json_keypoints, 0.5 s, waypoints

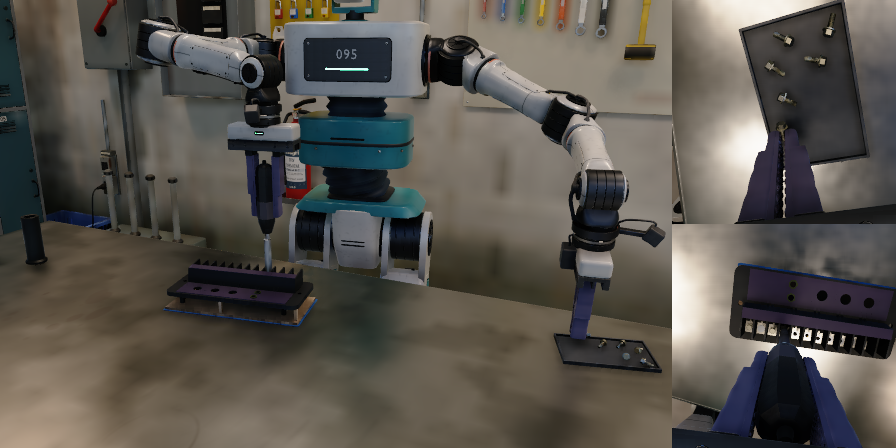R 449 -82 191, 0 0 -100, 1 -100 0, 33. L 480 499 27, -14 0 -99, 99 -2 -14, 4. Base. Camera 1460 332 495, -92 -25 -29, -26 97 0
{"right": {"points": [449.6, -81.9, 310.5, 449.0, -55.2, 190.6, 449.6, -108.1, 190.5]}, "left": {"points": [496.3, 498.9, 145.9, 491.5, 498.8, 25.4, 468.1, 499.2, 28.6]}, "base": [0.0, 0.0, 0.000]}

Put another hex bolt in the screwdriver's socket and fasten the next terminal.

{"right": {"points": [447.5, -81.9, 305.5, 447.4, -71.6, 185.5, 447.6, -91.6, 185.5]}, "left": {"points": [479.7, 447.9, 172.3, 485.7, 430.6, 53.3, 467.2, 438.7, 52.9]}, "base": [0.0, -0.1, 0.000]}
